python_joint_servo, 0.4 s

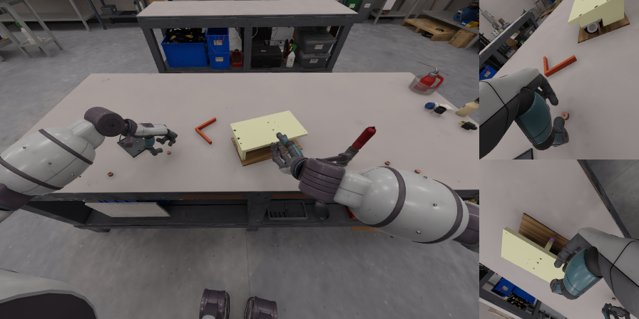R joints 77 54 -75 138 13 -65 -116, 635 -78 156, 91 42 1, 1 0 -100, 26, tips 22 34 153, 30 81 154, 6 81 154. L joints 34 63 -11 110 70 -58 -11, 637 413 33, 0 0 -100, -84 54 0, 16, tips 24 -33 133, 25 -84 135, 8 -54 93. Torso joints 416. Base. Head 8 54. Camera 216 10 599, 58 8 -81, 14 -99 0
right.servo_j([1.344, 0.948, -1.310, 2.407, 0.223, -1.135, -2.032])
right.gripper.move(0.026)
right.move_thumb(0.022, 0.034, 0.153)
right.move_index(0.030, 0.081, 0.154)
right.move_middle(0.006, 0.081, 0.154)
left.servo_j([0.596, 1.100, -0.196, 1.921, 1.216, -1.015, -0.196])
left.gripper.move(0.016)
left.move_thumb(0.024, -0.033, 0.133)
left.move_index(0.025, -0.084, 0.135)
left.move_middle(0.008, -0.054, 0.093)
torso.move(0.416)
base.move(0.000, 0.000, 0.000)
head.move(0.140, 0.942)

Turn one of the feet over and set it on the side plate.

right.move_index(0.030, 0.082, 0.155)
left.servo_j([0.597, 1.085, -0.209, 1.909, 1.201, -1.006, -0.203])
head.move(0.138, 0.942)
